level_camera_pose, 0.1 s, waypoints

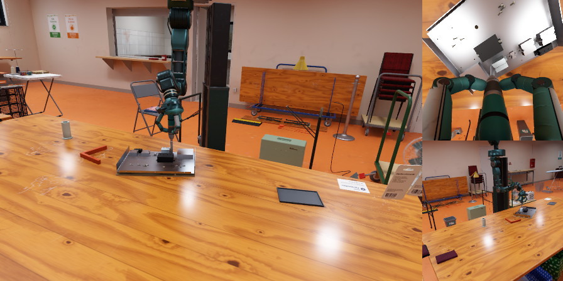R -159 369 1113, -2 100 -1, -53 0 85, 24, tips 0 -20 136, 19 11 136, -17 10 136. Base. Camera 494, 2 34 94, 100 -5 0
R460592528498600499447500585024t500500500i500500500m500500500 B500500500

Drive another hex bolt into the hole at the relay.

R460592528498600500447499585010t500514490i484483484m510484491
